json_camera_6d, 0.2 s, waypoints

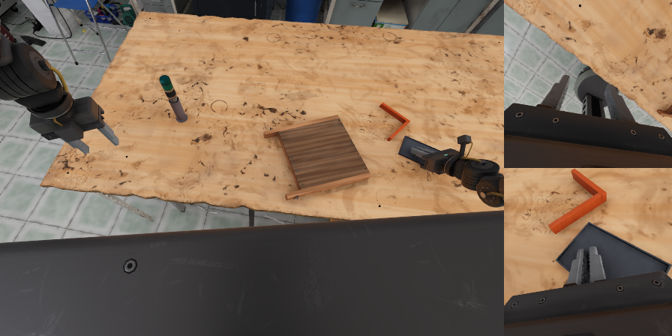R 619 -66 815, -21 -41 89, 97 -23 12, 7. L -372 -59 528, 0 44 90, 95 -29 15, 60. Base. Camera 723, 0 -44 -90
{"right": {"position": [0.619, -0.066, 0.815], "rotation": [-0.158, -0.880, -0.449, 0.965, -0.234, 0.118], "gripper": 0.007}, "left": {"position": [-0.372, -0.059, 0.528], "rotation": [-0.325, -0.850, 0.415, 0.946, -0.291, 0.146], "gripper": 0.060}, "base": [0.000, 0.000, 0.000]}

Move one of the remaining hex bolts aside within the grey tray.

{"right": {"position": [0.619, -0.065, 0.816], "rotation": [-0.158, -0.880, -0.449, 0.965, -0.234, 0.118], "gripper": 0.002}, "left": {"position": [-0.372, -0.059, 0.528], "rotation": [-0.325, -0.850, 0.415, 0.946, -0.291, 0.146], "gripper": 0.060}, "base": [0.000, 0.000, 0.000]}
